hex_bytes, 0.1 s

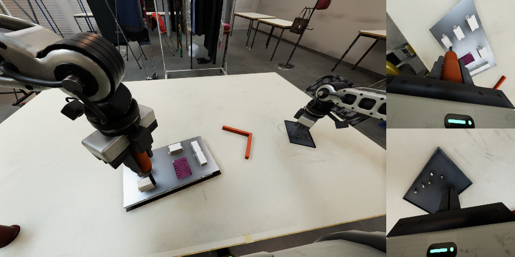R 456 430 381, 0 100 0, -77 0 -64, 2. L -120 267 156, -1 100 1, 44 0 90, 34. Base. Head -8 46. Camera 445, 0 72 69, 100 0 0

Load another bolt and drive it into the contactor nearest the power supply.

800800800800800800FFF800800800800800800FFF800800800800800
